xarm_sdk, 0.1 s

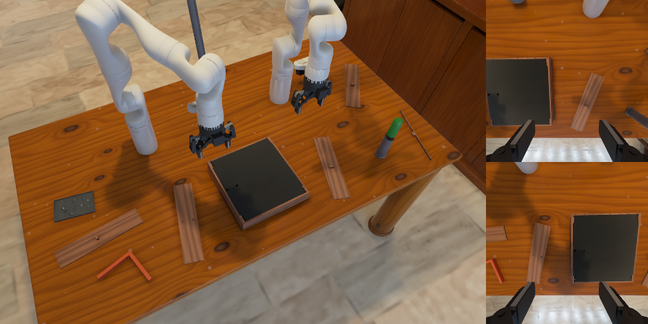R 430 -161 1072, 0 0 -100, 0 100 0, 85. L 405 217 1070, 0 0 -100, 0 100 0, 85. Camera 1078 -391 1966, -51 27 -82, 45 89 1
right.set_servo_cartesian([430.5, -160.6, 1072.4, -179.9, 0.1, 179.8])
right.set_gripper_position(849)
left.set_servo_cartesian([405.2, 217.3, 1070.3, -180.0, 0.0, -179.9])
left.set_gripper_position(850)

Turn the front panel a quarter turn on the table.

right.set_servo_cartesian([431.2, -160.4, 1071.9, -179.9, 0.1, 179.8])
left.set_servo_cartesian([405.2, 217.3, 1070.3, -180.0, 0.0, -179.7])
